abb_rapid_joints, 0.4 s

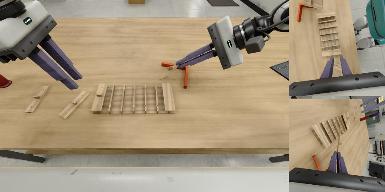R joints 76 62 -67 110 -73 61 -98, 487 -133 123, 24 68 -70, 53 51 68, 4. L joints 106 59 -81 117 114 -96 -27, 371 199 160, 0 -20 -98, -100 0 0, 26. Torso joints 208. Base. Camera 142 0 406, 58 0 -82, 0 -100 0
T_ROB_R: MoveAbsJ [75.7,62.1,-66.7,110.1,-72.9,60.5,-97.9], vmax, fine, tool0;
T_ROB_R: g_MoveTo 4.1;
T_ROB_L: MoveAbsJ [105.9,58.6,-80.6,117.5,114.0,-95.9,-26.6], vmax, fine, tool0;
T_ROB_L: g_MoveTo 25.8;
Set_torso [208.0];
Set_base [0.0,0.0,0.0];

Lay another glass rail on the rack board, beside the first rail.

T_ROB_R: MoveAbsJ [71.2,50.7,-64.7,107.2,-68.6,58.5,-122.0], vmax, fine, tool0;
T_ROB_L: MoveAbsJ [98.5,52.8,-79.0,114.3,114.6,-78.8,-26.2], vmax, fine, tool0;
T_ROB_L: g_MoveTo 30.8;
Set_torso [209.4];
Set_base [-0.1,0.0,0.0];
